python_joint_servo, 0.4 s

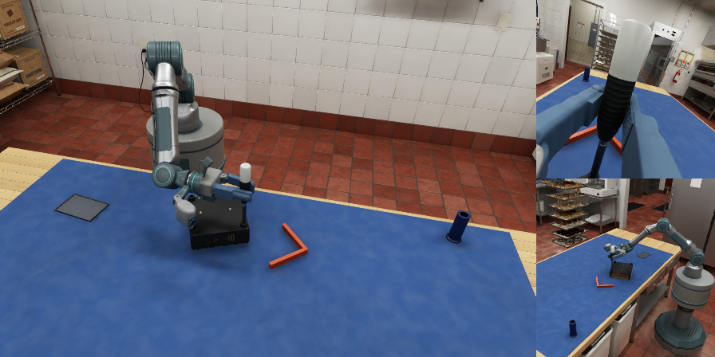R joints -21 48 89 109 73 40, 618 469 207, 7 100 -1, 100 -7 0, 26. Torso joints 56. Base. Camera 1429 695 884, -79 -17 -59, -23 97 3
arm.servo_j([-0.369, 0.844, 1.559, 1.907, 1.276, 0.693])
arm.gripper.move(0.026)
torso.move(0.056)
base.move(0.000, 0.000, 0.000)

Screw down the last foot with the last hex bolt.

arm.servo_j([-0.369, 0.851, 1.559, 1.910, 1.279, 0.678])
arm.gripper.move(0.000)
